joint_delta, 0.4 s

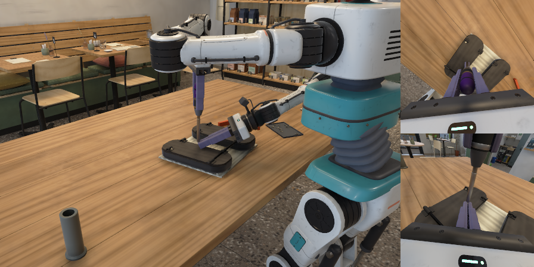R joints 50 -3 -100 83 -10 -34 -110, 400 286 59, 45 78 -43, 87 -50 0, 2. L joints 84 64 -79 114 90 -97 -59, 408 297 206, -1 1 -100, 94 -34 -1, 32. Torso joints 379. Base. Camera -483 880 565, 76 -51 -40, -55 -83 0

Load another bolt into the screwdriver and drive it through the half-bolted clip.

R502498496496510498498498 L496509507508497505369468 B500500500
